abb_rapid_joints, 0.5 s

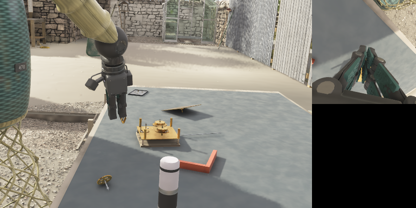R joints 134 33 38 127 -54 -34 24, 564 -54 131, -5 36 -93, -55 77 33, 4. Torso joints 557. Camera 918 -991 428, -23 94 -26, 97 25 5
MoveAbsJ [133.6,33.2,38.2,127.0,-53.5,-34.3,23.7], vmax, fine, tool0;
g_MoveTo 3.6;
Set_torso [557.1];

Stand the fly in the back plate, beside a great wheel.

MoveAbsJ [134.6,18.0,39.9,129.2,-91.9,-21.1,56.3], vmax, fine, tool0;
g_MoveTo 0.6;
Set_torso [558.1];
